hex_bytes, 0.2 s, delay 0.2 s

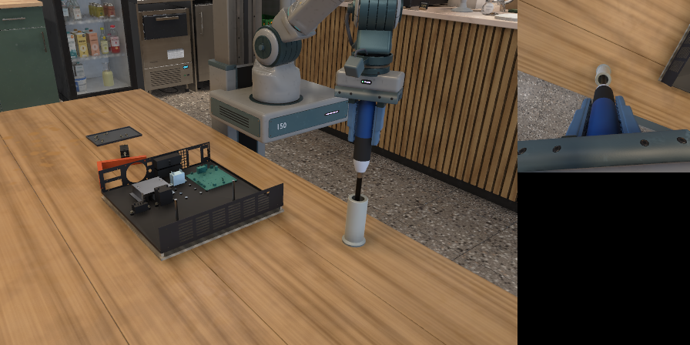R 196 314 809, 0 100 -2, -90 1 44, 32. Base. Camera 1304, 0 43 90, 100 0 0

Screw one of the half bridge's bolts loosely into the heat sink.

7F38467007FD7FF829FFE800800800
